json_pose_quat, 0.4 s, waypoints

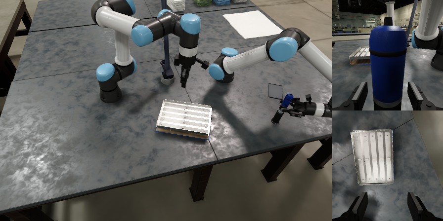R 470 -39 402, -1 -1 -100, 88 -47 -1, 62. L 542 555 142, -49 -86 -11, -87 50 0, 62. Camera 1227 -321 1076, -65 16 -74, 24 97 0
{"right": {"position": [0.470, -0.039, 0.402], "rotation": [0.001, 0.857, 0.515, -0.007], "gripper": 0.062}, "left": {"position": [0.542, 0.555, 0.142], "rotation": [0.578, 0.373, -0.643, 0.336], "gripper": 0.062}}

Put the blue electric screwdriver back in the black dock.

{"left": {"position": [0.565, 0.596, 0.146], "rotation": [0.576, 0.375, -0.644, 0.335]}}
